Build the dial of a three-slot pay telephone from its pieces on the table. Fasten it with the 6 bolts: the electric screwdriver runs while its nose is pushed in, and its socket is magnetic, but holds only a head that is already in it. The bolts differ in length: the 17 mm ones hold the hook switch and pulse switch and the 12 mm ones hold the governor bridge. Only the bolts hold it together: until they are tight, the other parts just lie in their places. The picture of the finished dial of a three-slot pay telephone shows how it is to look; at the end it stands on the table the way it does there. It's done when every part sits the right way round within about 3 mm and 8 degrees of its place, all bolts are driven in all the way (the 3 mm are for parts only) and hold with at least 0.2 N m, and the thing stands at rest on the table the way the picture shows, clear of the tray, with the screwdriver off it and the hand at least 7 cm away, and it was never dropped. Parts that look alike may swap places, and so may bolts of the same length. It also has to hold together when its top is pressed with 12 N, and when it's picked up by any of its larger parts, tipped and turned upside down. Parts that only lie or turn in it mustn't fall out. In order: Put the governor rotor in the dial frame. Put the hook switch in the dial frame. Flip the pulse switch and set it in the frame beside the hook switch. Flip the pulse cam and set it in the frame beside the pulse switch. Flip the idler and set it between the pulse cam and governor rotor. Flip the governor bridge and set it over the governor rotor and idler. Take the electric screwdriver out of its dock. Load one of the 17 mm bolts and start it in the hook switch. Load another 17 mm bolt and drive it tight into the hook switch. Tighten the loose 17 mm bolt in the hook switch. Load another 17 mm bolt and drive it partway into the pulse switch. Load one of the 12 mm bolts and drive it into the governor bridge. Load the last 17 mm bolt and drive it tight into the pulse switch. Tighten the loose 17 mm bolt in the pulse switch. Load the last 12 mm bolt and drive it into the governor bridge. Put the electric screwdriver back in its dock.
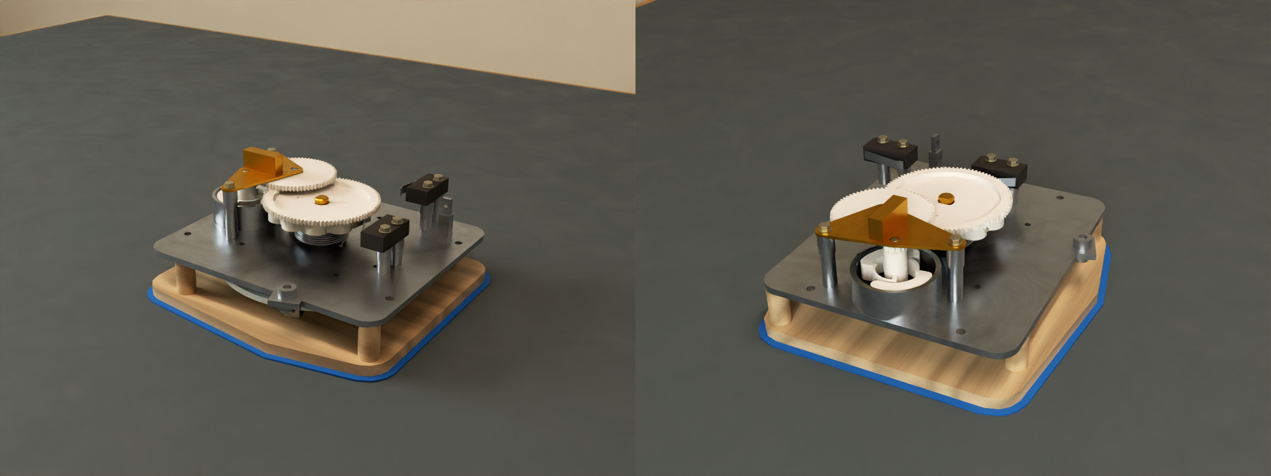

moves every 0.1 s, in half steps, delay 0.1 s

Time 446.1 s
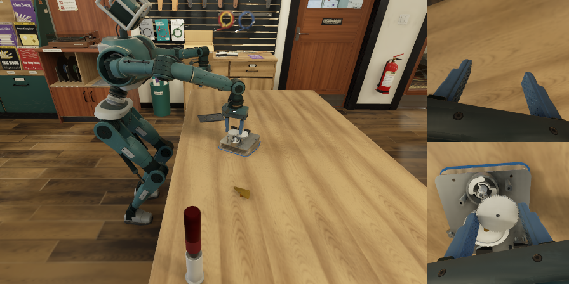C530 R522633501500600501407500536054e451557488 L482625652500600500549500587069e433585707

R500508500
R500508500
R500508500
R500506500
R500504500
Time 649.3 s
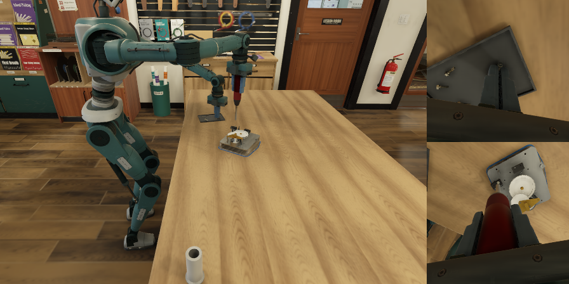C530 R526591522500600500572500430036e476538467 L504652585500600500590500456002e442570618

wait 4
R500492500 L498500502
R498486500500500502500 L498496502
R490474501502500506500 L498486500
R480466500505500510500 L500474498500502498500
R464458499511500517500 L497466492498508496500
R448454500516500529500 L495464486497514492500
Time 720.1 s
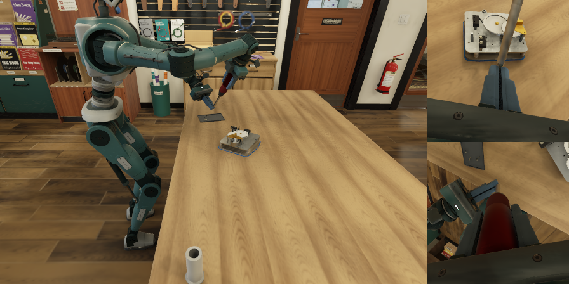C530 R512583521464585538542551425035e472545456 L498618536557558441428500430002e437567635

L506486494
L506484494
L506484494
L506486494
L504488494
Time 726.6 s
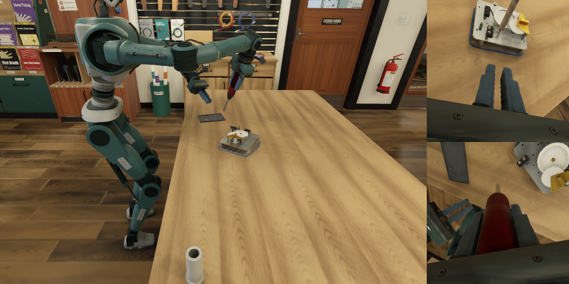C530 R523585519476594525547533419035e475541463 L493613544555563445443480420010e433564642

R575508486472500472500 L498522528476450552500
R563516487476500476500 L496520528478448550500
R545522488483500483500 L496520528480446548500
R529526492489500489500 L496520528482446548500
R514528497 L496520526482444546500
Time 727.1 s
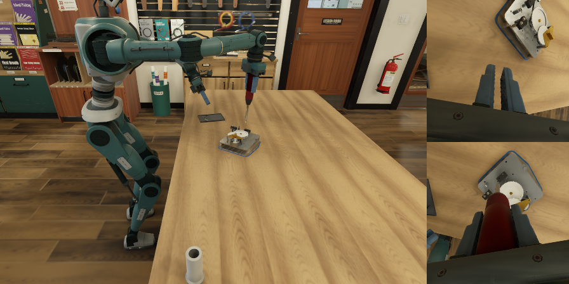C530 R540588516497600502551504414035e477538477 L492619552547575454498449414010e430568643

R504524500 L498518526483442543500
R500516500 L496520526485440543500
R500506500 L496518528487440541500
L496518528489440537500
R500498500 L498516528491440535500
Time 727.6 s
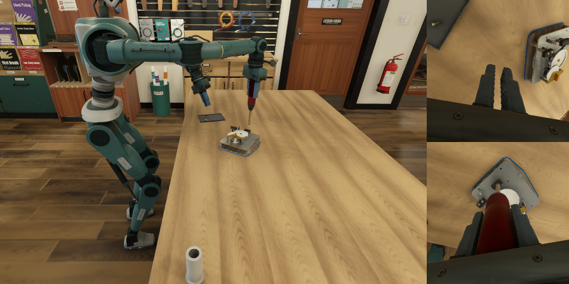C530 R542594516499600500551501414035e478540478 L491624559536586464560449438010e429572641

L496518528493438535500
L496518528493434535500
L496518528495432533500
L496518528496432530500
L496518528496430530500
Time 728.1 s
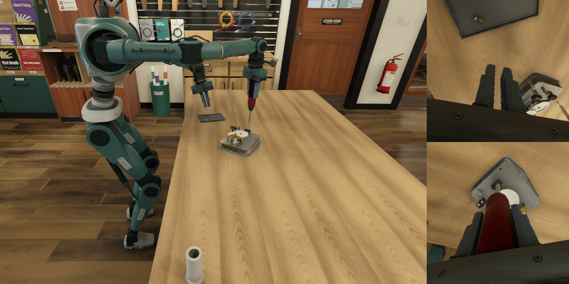C530 R543594516499600500551501414035e478540478 L490628566526593475595471488010e429576639

L496518528498430528500
L494518529500430526500
L496518530504428524500
L496518530506428524500
L496516528506428522500
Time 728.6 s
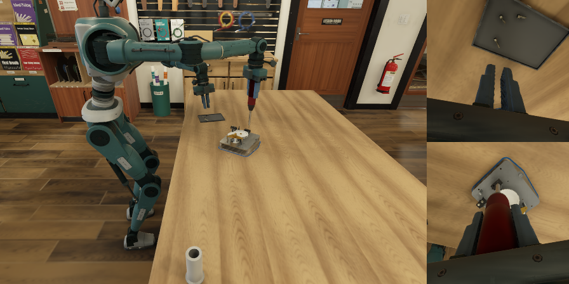C530 R542594516499600500551501414035e478540478 L489633574514598487587494548010e429579636

L494518529507430517500
L494520525507436515500
L496522520507448511500
L497522516507460510500
L499524510504474506500
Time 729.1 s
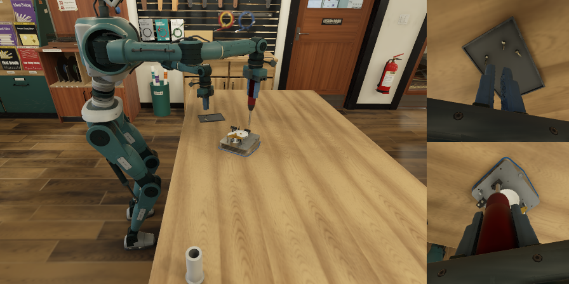C530 R542594516499600500551501414035e478540478 L488638580503600497546501589010e430582632

L498520504502484502500
L498516502
L500508502
L500504500
Le504494502
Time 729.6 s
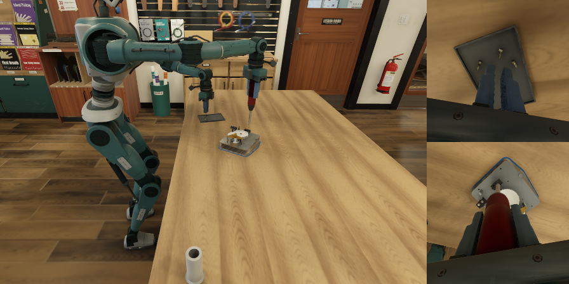C530 R542594516499600500551501414035e478540478 L488643582500600500534500594010e430584630

hold
hold
hold
hold
hold
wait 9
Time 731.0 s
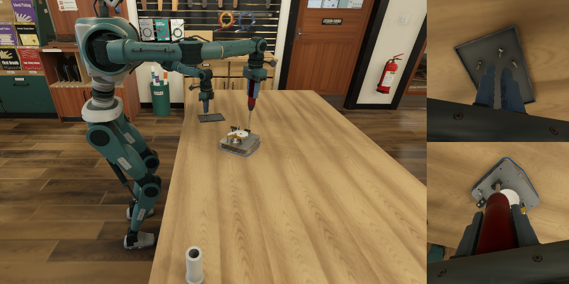C530 R542594516499600500551501414035e478540478 L488643582500600500534500594010e430583630

hold
hold
hold
hold
hold
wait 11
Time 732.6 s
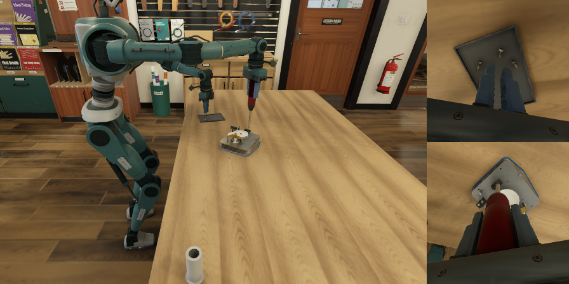C530 R542594516499600500551501414035e478540478 L488643582500600500534500594010e430583630

hold
hold
hold
hold
hold
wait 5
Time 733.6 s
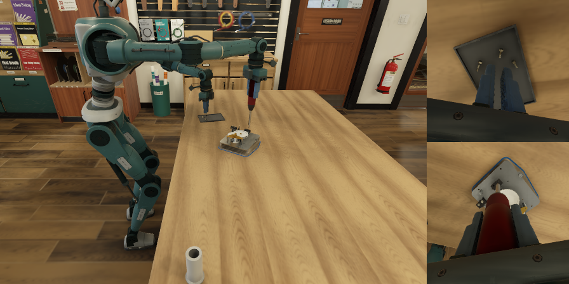C530 R542594516499600500551501414035e478540478 L488643582500600500534500594010e430583630

hold
hold
hold
hold
hold
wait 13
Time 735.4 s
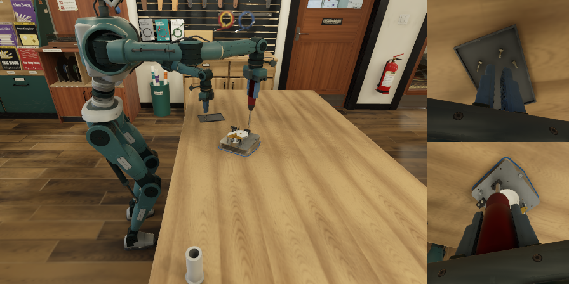C530 R542594516499600500551501414035e478540478 L488643582500600500534500594010e430583630

hold
hold
hold
hold
hold
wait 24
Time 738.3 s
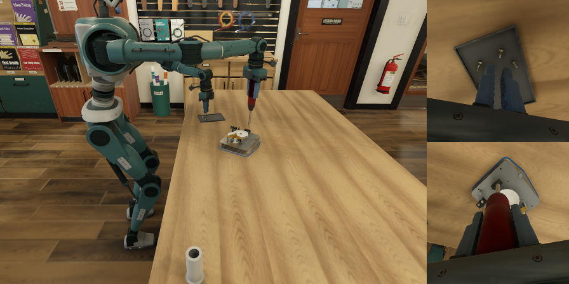C530 R542594516499600500551501414035e478540478 L488643582500600500534500594010e430583630

hold
hold
hold
hold
hold
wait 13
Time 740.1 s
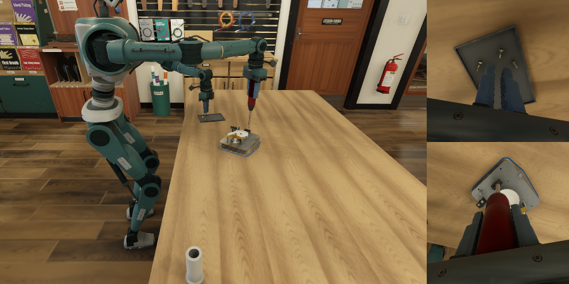C530 R542594516499600500551501414035e478540478 L488643582500600500534500594010e430583630

hold
hold
hold
hold
hold
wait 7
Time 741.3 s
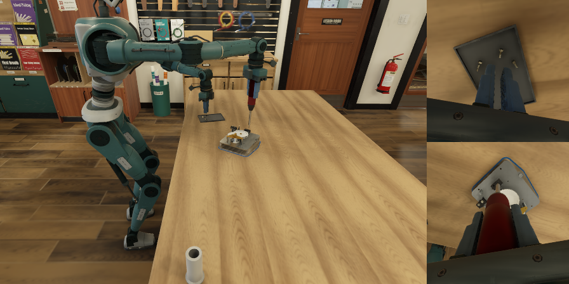C530 R542594516499600500551501414035e478540478 L488643582500600500534500594010e430583630

hold
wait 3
R500498500
R500502502
R500506502
R500508502
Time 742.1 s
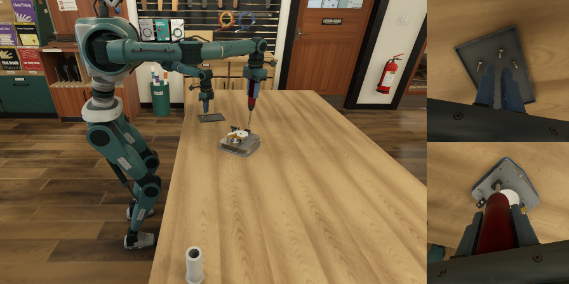C530 R543594516499600500551501414035e478541478 L488643582500600500534500594010e430583630

R500506500
R500504500
R500502500
hold
R498500500
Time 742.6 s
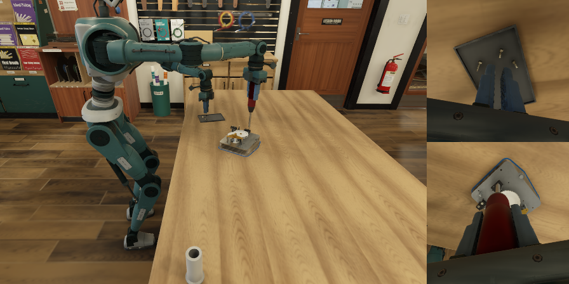C530 R543597516499600500551501414035e478542479 L488643582500600500534500594010e430583630

R498502500
hold
R500500500
hold
hold
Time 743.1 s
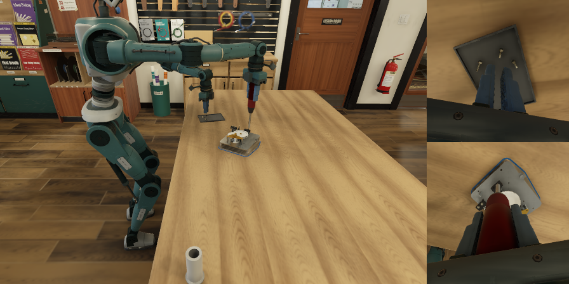C530 R543598516499600500551501414035e478542478 L488643582500600500534500594010e430583630

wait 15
R500500500
hold
R498502498
R498502498
R500502498
R500502500
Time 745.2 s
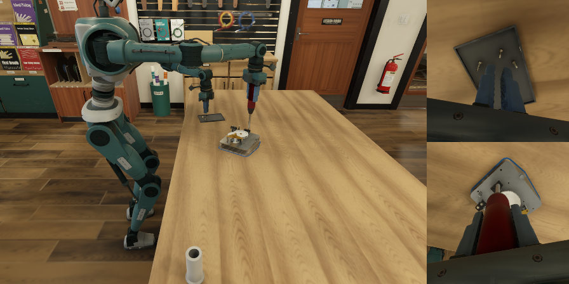C530 R543599516499600500551501414035e478543478 L488643582500600500534500594010e430583630

R500502500
R500502500
R500502500
R500498500
hold
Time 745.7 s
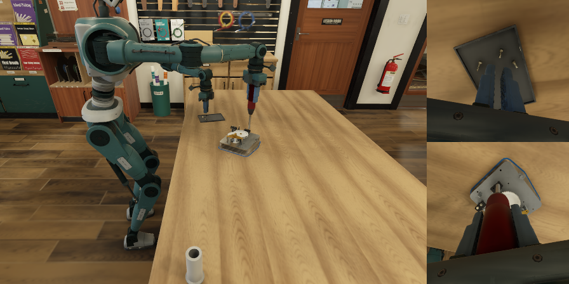C530 R543599516499600500551500414035e478543478 L488643582500600500534500594010e430583630

hold
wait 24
R498500500
hold
R498500498
hold
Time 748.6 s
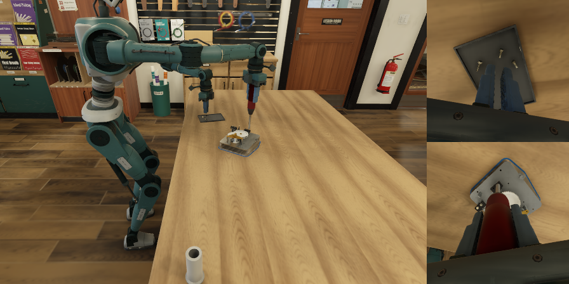C530 R543599516500600500551501414035e478543478 L488643582500600500534500594010e430583630

R500502496
R500500498
hold
R500500500
R500502502
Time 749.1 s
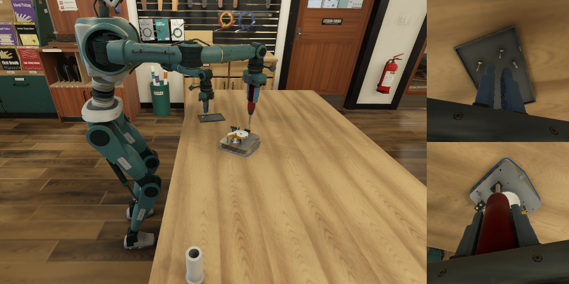C530 R543599515499600501551501414035e478543477 L488643582500600500534500594010e430583630

hold
hold
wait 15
R500506500
R500508500
R500510500
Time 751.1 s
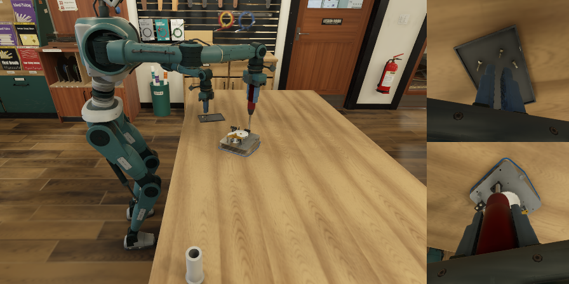C530 R543600515499600500551500414035e478543478 L488643582500600500534500594010e430583630

R500510500
R500510500
hold
hold
hold
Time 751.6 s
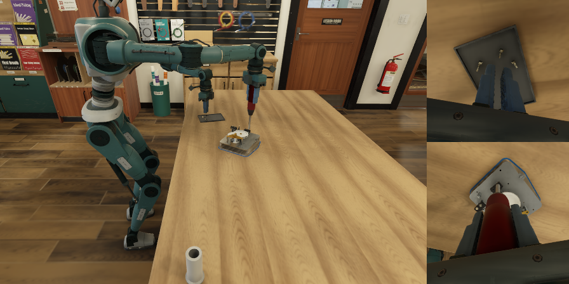C530 R543600515500600500551500414035e478543478 L488643582500600500534500594010e430583630

R500508500
R500508500500500500500
hold
hold
R500508500
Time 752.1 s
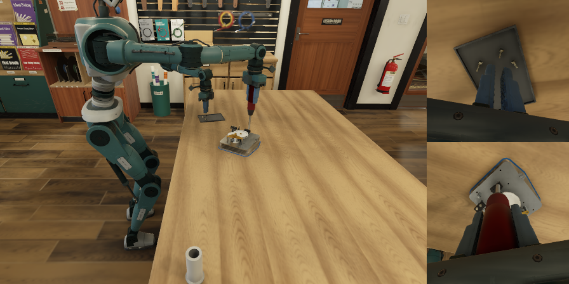C530 R542600515500600500552500414035e478544478 L488643582500600500534500594010e430583630

hold
hold
R500508500
hold
hold
